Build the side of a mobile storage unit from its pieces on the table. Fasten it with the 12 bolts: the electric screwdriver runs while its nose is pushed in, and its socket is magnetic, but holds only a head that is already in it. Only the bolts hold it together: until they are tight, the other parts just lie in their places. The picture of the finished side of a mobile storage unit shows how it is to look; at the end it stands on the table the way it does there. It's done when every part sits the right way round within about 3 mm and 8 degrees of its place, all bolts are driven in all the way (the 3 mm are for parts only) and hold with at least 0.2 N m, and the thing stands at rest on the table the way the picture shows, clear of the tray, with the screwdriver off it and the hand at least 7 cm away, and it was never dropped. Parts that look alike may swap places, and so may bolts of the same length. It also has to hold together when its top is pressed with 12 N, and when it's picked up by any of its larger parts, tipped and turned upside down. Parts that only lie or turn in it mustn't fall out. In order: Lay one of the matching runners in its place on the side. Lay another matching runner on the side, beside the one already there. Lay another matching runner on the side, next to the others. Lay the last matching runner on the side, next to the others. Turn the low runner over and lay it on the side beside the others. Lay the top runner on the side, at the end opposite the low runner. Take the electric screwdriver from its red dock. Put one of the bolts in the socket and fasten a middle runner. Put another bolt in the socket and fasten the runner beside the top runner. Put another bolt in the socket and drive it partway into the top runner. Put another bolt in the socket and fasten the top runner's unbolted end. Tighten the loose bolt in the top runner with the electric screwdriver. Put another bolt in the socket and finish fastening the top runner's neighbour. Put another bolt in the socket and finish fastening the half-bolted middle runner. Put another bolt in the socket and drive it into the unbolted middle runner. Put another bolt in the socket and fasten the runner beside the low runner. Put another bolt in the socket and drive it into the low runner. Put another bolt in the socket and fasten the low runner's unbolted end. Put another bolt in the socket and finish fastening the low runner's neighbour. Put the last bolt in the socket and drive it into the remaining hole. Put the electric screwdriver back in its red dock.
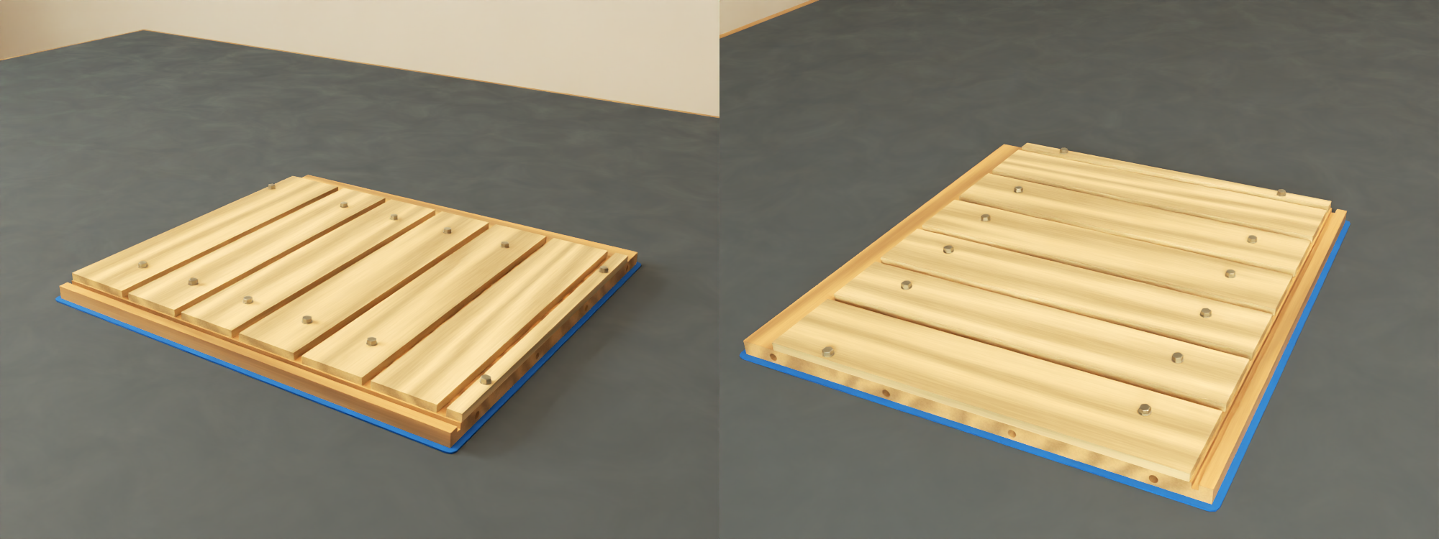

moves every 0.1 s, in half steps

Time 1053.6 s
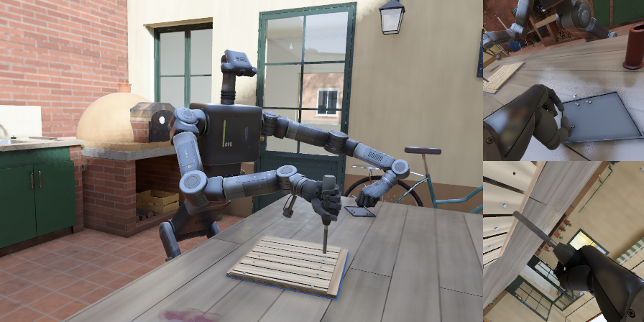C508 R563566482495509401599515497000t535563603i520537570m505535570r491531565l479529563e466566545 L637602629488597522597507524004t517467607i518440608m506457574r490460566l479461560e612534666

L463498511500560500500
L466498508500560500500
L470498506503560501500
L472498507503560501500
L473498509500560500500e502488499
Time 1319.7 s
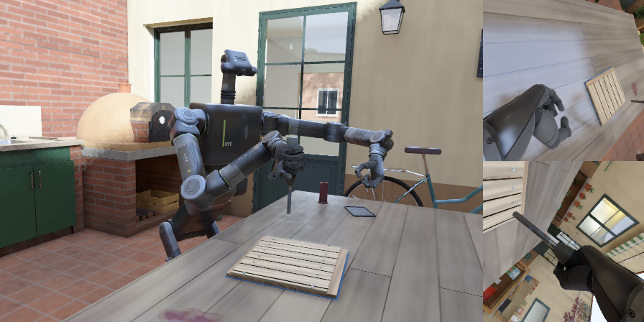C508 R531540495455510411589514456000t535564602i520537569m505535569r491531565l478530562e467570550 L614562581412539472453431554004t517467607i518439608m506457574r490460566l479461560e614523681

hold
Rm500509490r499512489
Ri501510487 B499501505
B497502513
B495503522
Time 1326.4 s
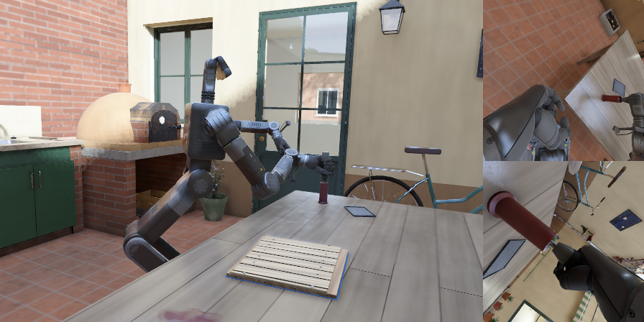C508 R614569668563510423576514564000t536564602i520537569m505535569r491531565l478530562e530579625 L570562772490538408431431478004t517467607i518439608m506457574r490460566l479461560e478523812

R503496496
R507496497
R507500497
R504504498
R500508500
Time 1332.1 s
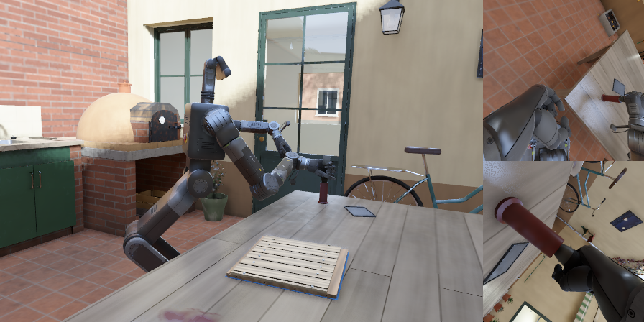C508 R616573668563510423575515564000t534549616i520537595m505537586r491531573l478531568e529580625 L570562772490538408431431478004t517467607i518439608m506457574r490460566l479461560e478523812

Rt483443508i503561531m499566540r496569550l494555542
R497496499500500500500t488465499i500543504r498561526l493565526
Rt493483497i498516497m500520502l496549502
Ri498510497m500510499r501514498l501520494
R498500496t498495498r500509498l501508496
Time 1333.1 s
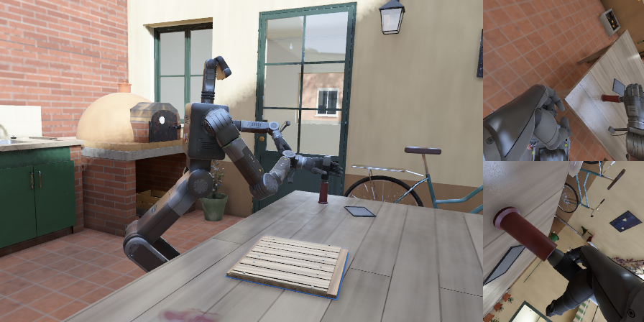C508 R611572673563510423575514564096t515488623i521606624m504606625r487607621l473602604e528581629 L570562772490538408431431478004t517467607i518439608m506457574r490460566l479461560e478523812

R460492542
R458490542
R454490547
R451490550
R451490550
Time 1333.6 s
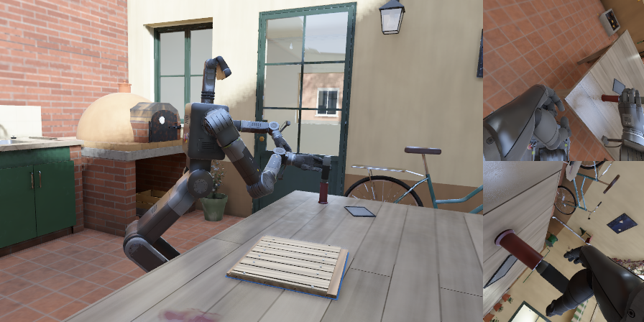C508 R600570686563510423575514564096t515488623i521606624m504606625r487607621l473601604e525582639 L570562772490538408431431478004t517467607i518439608m506457574r490460566l479461560e478523812

R460490542
R477492522
R492496506
hold
hold
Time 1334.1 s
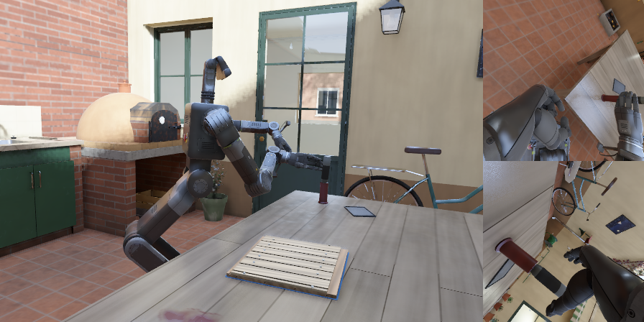C508 R595569692563510423575515564096t515488623i521606624m504606625r487607621l473601604e523582644 L570562772490538408431431478004t517467607i518439608m506457574r490460566l479461560e479523812

hold
hold
hold
Rl499503498
hold
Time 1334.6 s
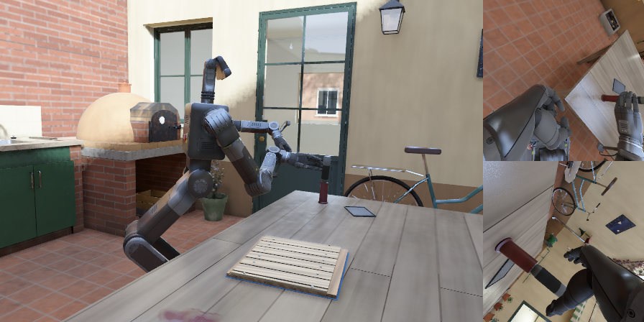C508 R595569692563510423575515564096t515488623i521606624m504606625r487607621l473601604e523582644 L570562772490538408431431478004t517467607i518439608m506457574r490460566l479461560e479523812

hold
hold
hold
hold
hold
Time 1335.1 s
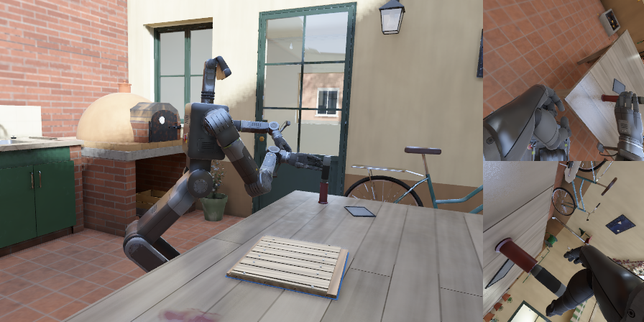C508 R595569692563510423575515564096t515488623i521606624m504606625r487607621l473601604e523582644 L570562772490538408431431478004t517467607i518439608m506457574r490460566l479461560e479523812

done
